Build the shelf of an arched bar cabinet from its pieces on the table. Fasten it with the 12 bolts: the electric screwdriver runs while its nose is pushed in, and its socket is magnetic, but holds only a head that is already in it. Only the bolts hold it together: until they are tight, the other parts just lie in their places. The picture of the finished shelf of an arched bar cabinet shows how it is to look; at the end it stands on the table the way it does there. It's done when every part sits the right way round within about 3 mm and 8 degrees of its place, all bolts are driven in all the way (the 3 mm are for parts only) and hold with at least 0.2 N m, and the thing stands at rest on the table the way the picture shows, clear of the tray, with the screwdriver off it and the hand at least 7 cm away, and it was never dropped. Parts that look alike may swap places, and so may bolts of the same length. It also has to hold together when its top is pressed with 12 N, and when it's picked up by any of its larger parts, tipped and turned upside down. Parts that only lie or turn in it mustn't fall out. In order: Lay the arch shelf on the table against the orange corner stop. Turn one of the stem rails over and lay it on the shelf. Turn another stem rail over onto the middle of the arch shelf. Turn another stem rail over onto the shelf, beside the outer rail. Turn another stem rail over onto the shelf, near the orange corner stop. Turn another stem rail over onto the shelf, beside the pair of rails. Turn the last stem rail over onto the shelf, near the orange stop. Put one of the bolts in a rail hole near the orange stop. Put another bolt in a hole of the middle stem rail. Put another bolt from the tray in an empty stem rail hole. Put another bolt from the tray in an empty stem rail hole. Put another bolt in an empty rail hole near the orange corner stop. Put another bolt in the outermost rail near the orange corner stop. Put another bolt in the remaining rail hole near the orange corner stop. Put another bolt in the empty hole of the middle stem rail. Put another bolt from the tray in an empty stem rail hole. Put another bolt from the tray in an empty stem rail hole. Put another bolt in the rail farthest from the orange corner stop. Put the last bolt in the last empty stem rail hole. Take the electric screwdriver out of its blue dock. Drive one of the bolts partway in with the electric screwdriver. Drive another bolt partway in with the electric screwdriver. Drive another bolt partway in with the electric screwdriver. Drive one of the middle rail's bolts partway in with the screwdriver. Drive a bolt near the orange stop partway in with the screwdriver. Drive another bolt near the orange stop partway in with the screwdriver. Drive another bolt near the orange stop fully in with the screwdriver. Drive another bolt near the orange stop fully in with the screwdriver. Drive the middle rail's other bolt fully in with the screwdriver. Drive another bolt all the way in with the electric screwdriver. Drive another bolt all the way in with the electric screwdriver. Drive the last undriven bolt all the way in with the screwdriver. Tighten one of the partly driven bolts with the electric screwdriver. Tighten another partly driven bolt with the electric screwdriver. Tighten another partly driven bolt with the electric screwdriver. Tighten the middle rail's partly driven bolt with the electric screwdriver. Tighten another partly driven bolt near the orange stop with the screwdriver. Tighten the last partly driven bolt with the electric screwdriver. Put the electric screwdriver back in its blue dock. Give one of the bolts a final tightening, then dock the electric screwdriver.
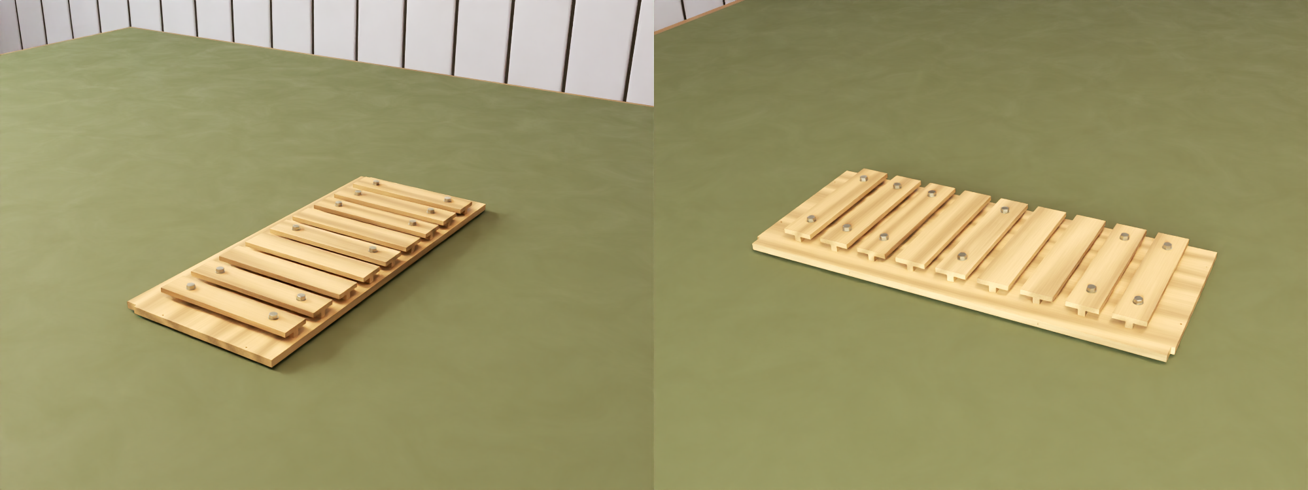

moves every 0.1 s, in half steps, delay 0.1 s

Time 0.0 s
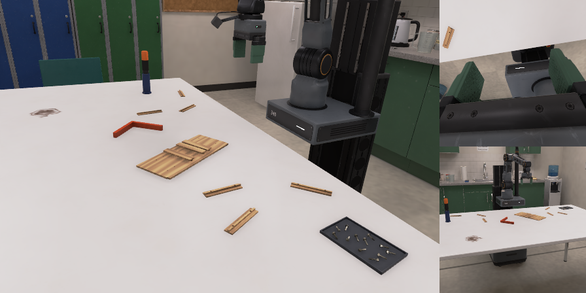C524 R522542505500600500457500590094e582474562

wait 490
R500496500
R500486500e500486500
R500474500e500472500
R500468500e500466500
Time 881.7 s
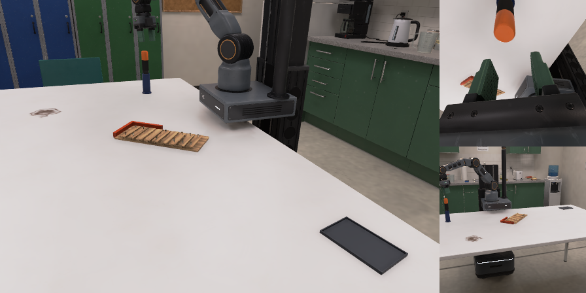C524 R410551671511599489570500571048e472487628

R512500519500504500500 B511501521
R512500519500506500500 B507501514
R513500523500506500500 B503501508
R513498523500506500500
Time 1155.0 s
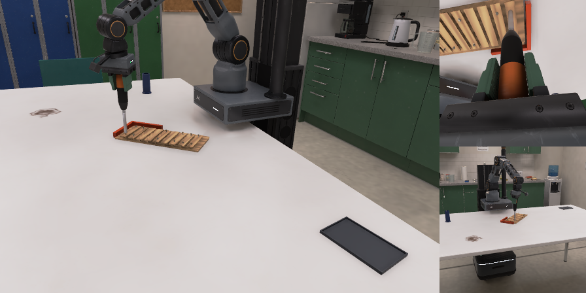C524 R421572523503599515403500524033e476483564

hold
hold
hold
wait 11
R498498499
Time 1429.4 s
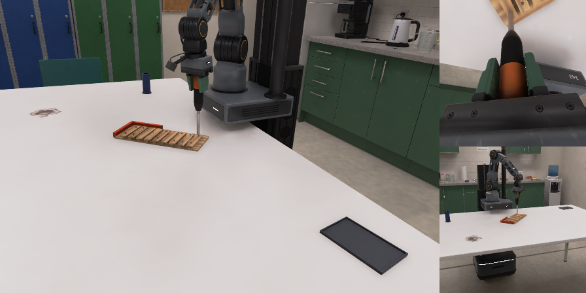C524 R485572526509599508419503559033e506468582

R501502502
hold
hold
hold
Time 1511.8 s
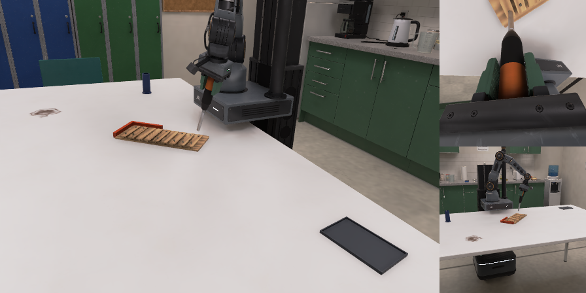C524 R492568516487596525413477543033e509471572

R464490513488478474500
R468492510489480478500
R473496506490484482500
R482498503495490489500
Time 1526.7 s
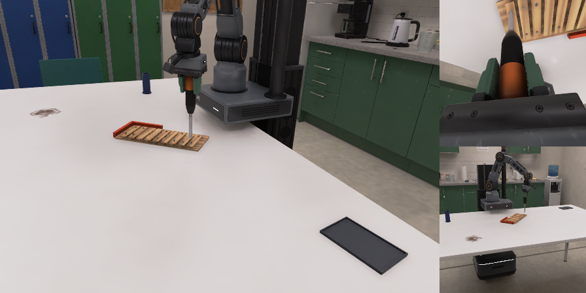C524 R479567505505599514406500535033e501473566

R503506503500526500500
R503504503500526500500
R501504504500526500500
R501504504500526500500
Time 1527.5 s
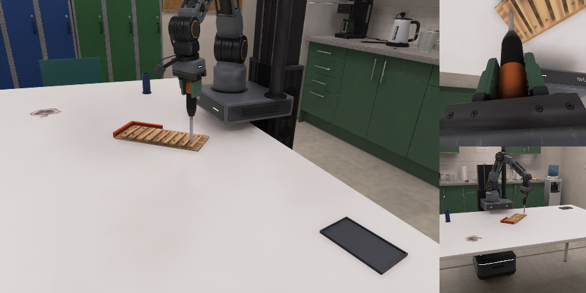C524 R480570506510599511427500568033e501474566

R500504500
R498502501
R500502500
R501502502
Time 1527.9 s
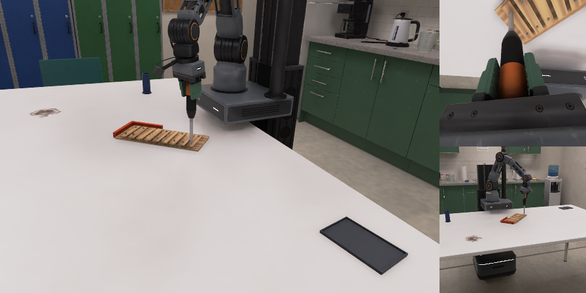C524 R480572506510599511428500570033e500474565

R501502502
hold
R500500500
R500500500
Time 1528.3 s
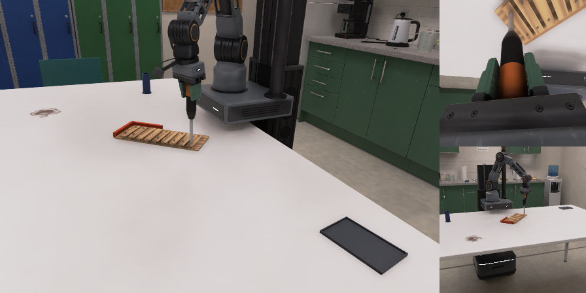C524 R480573506510599511428500569033e500474565

R500500500
R500502500
hold
R500498500
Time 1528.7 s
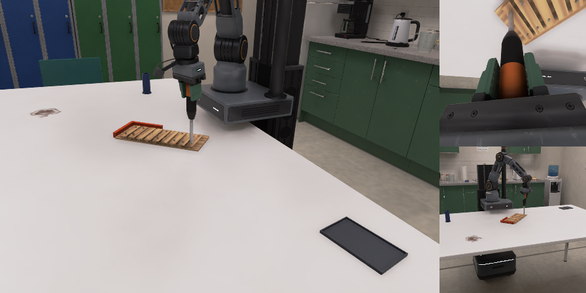C524 R480573506510599511428500569033e500474565

hold
hold
hold
hold
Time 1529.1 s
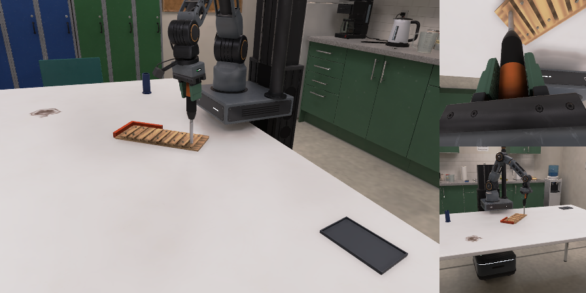C524 R480573506510599511428500569033e500474565

hold
hold
hold
hold
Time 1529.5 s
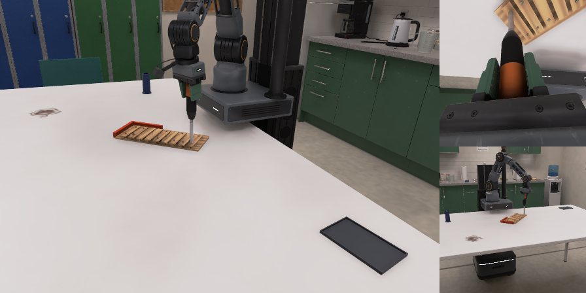C524 R480573506510599511428500569033e500474565

hold
hold
hold
hold
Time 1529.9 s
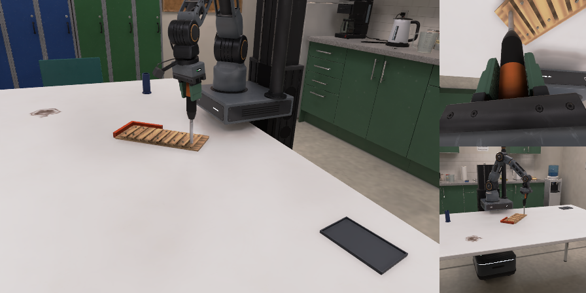C524 R480573506510599511428500569033e500474565

hold
hold
hold
hold
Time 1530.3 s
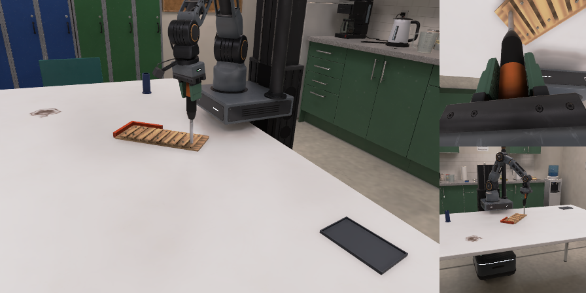C524 R480573506510599511428500569033e500474565

hold
hold
hold
hold
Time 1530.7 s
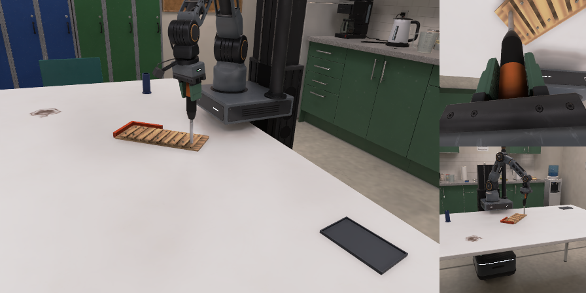C524 R480573506510599511428500569033e500474565

hold
R498502501
R498504501
R500506500
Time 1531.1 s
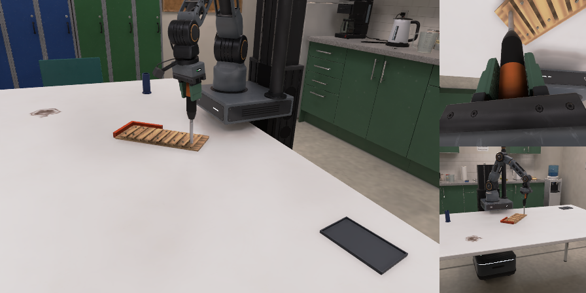C524 R480573506511599511428500569033e500474565

R500506500
R500506500
R500508500
hold
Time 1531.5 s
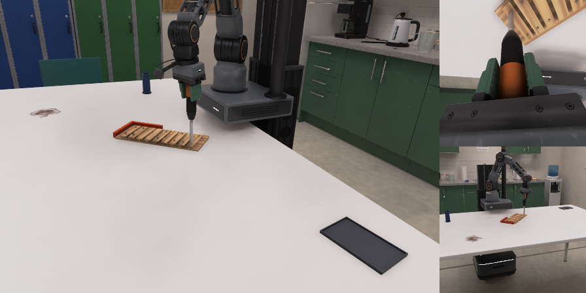C524 R480573506511599511428500569033e500474564

hold
R500508500
hold
hold
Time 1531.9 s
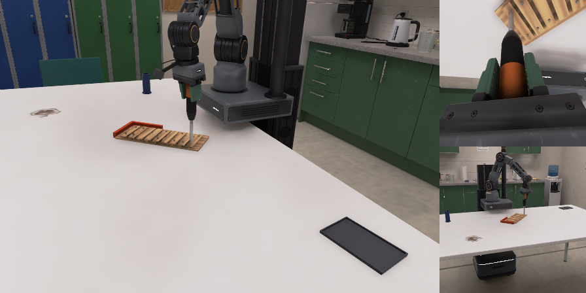C524 R480573506510599511428500569033e500474564

R500508500
hold
R500508500
R500508500
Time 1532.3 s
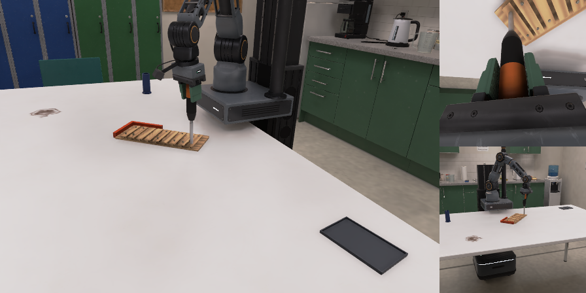C524 R480574506510599511428500569033e500474564

R500510500
hold
hold
R501508502
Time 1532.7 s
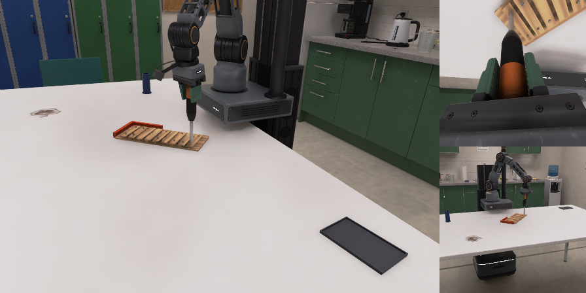C524 R480574506510599511428500569033e500475564

R501510502
hold
R500510500
hold
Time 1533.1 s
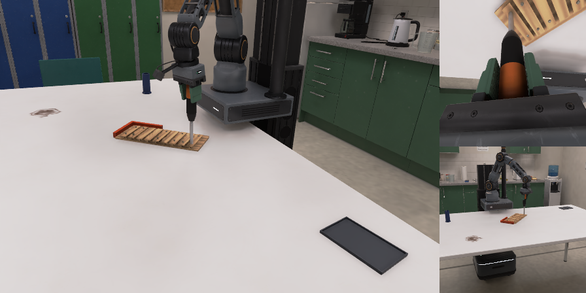C524 R480574506510599511428500569033e500474564

hold
hold
hold
hold
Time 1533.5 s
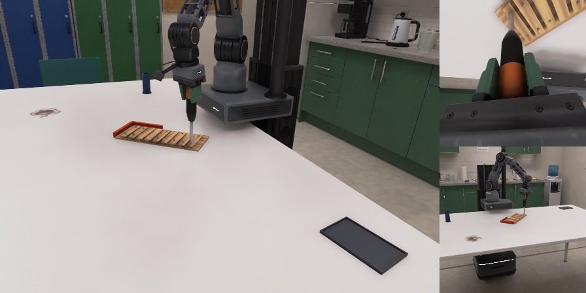C524 R480574506510599511428500569033e500475564

hold
hold
hold
hold
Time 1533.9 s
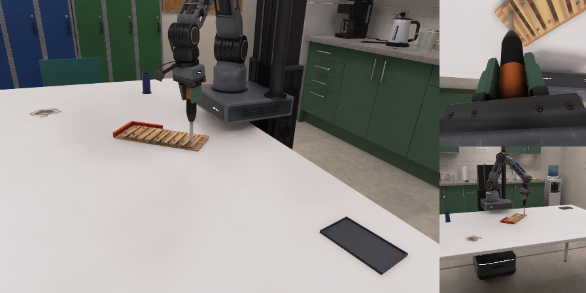C524 R480574506510599511428500569033e500475564

hold
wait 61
R500504500
R500498500
R497496503498500499500
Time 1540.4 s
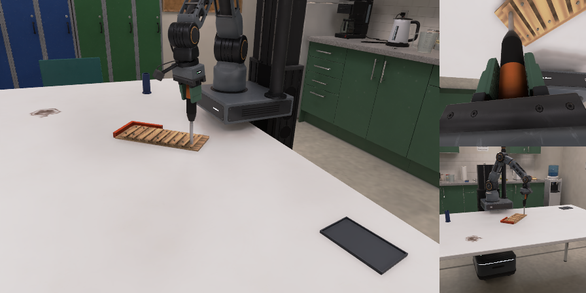C524 R480574506510599511428500569033e500474564

R494500506494500495500
R489502512491500492500
R486502515489500491500
R484504515488502489500
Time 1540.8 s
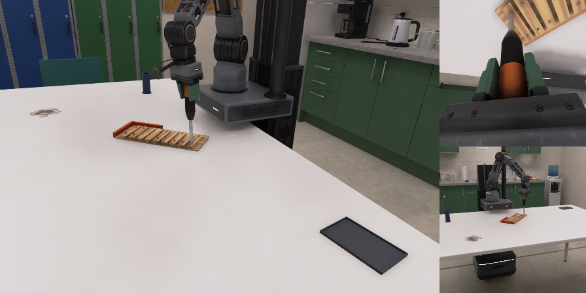C524 R478573508516599505428508569033e499473567

R482504516488500489500
R482504516488500489500
R482506518488500489500
R482508518488500489500
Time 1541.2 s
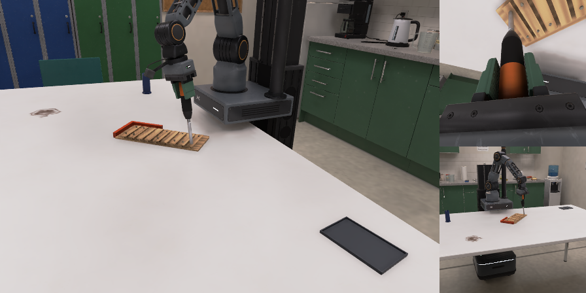C524 R474574512526597496430522568033e496473570

R482508516488500489500
R482508516490500488500
R484508515491500490500
R486508515491500492500
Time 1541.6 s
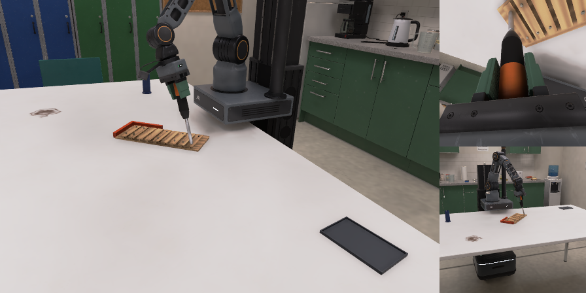C524 R470575516535593487433535565033e493473571

R485506513491500492500
R486506510492500494500
R490504509494500495500
R492502507497502497500
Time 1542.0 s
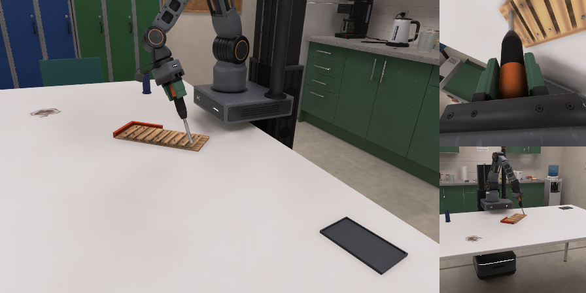C524 R468577518541589481435543562033e490474572

R495498504498500499500
R496492501
R500486500
R500484500
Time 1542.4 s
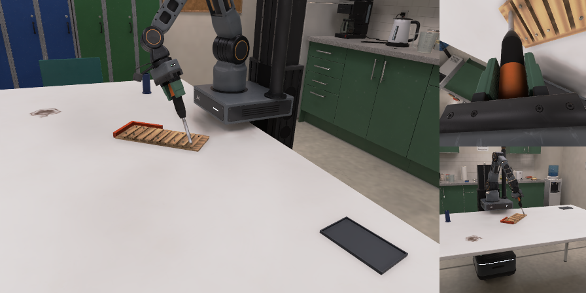C524 R467576518542589480435544562033e490474573

R500484500
R499480498502498499500
R501474496503494503500
R503476489505488511500
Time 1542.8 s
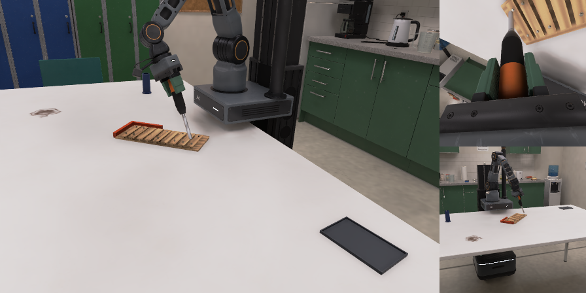C524 R467571518541589482433543561033e492473574

R502480480507482517500
R505486475510476520500
R506488473513472523500
R509488474514470525500
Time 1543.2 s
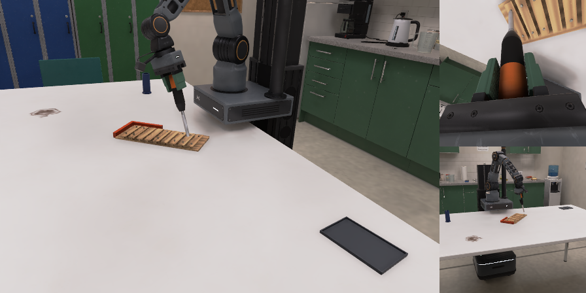C524 R468568513529596496418527551033e495473572

R511488476514468525500
R514492477513470523500
R513494479511474522500
R510496486509482516500
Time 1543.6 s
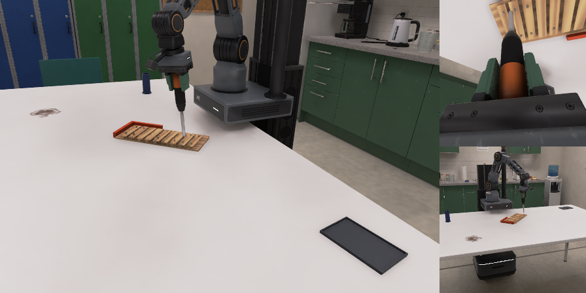C524 R471567508510599510406506533033e498473568

R508498493505488511500
R505500496504492505500
hold
R500498500500500500500
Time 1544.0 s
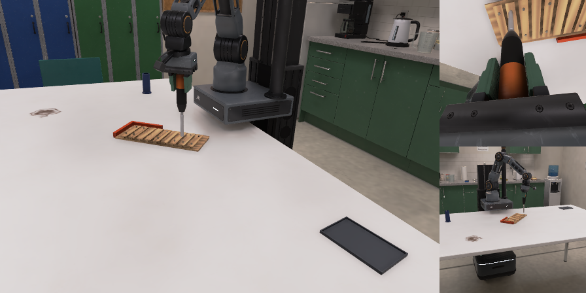C524 R472567507504599514404500527033e499474566

hold
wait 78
R500498500500498500500
R501502502500492500500
R501506504500486500500
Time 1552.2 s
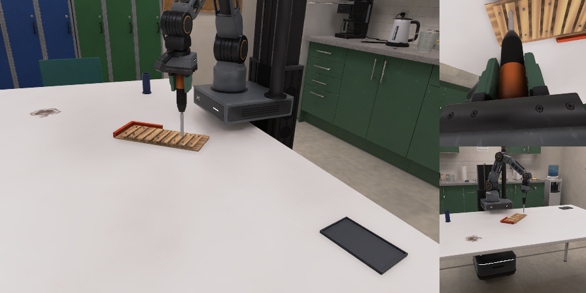C524 R472567507504599514404500526033e499474566

R502506506500482500500
R501506504500482500500
R501506504500482500500
R501508504500482500500
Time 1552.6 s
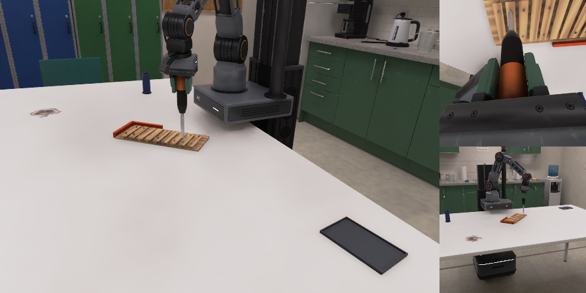C524 R472569508502599514401500514033e500474566

R501506504500482500500
R501506504500482500500
R501506502
R500506500
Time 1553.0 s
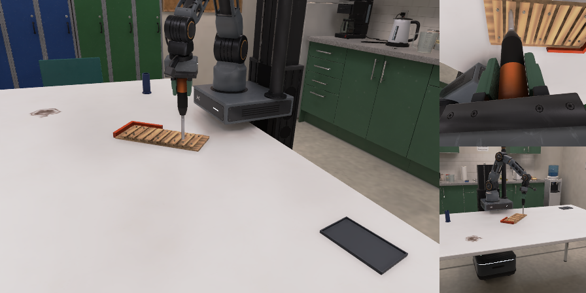C524 R473571509500599514400500500033e500474566

R500506500
R500504500
R500502500
hold
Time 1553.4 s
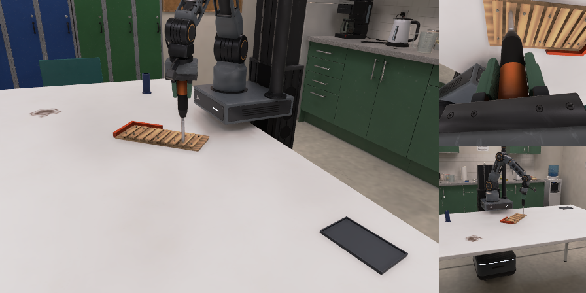C524 R473572509500599514400500500033e499474565

R500500500
R500502500
hold
R500500500
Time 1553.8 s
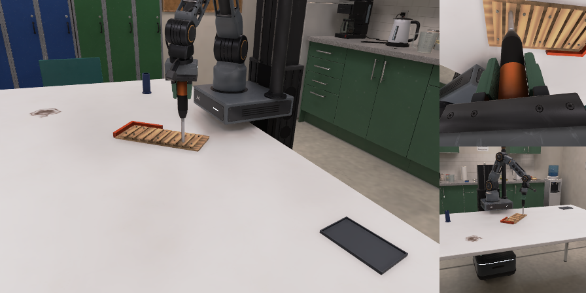C524 R472573509500599514400500500033e499474565

hold
R500502500
hold
hold
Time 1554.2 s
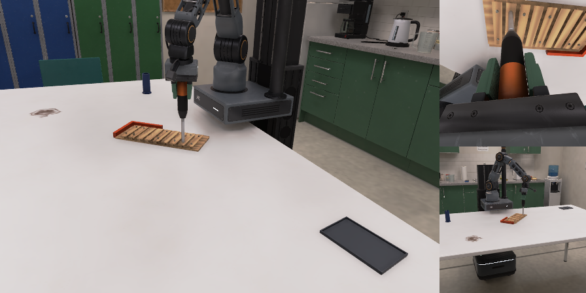C524 R472573509500599514400500500033e499474565

hold
hold
hold
hold
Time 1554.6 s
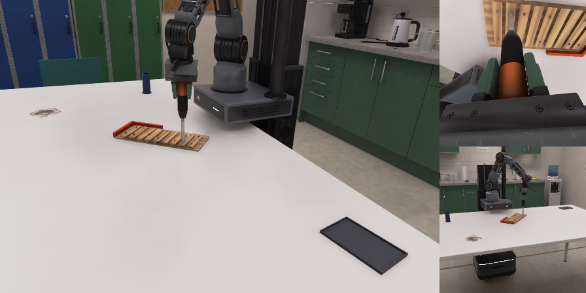C524 R472573509500599514400500500033e499474565

hold
hold
hold
hold
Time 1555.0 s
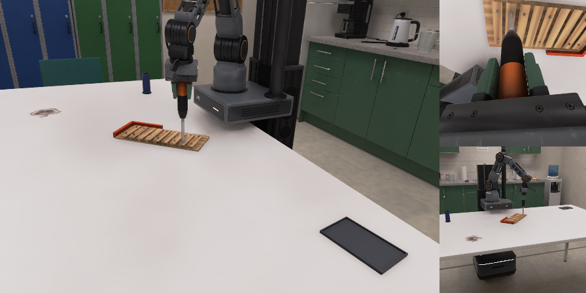C524 R472573509500599514400500500033e499474565

hold
hold
hold
hold
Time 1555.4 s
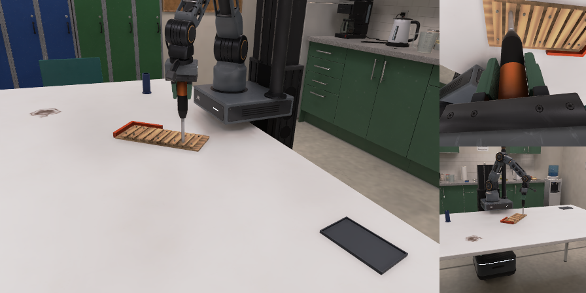C524 R472573509500599514400500500033e499474565

hold
hold
hold
hold
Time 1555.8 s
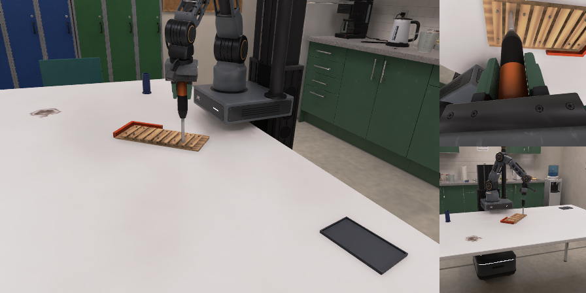C524 R472573509500599514400500500033e499474565

hold
hold
hold
hold
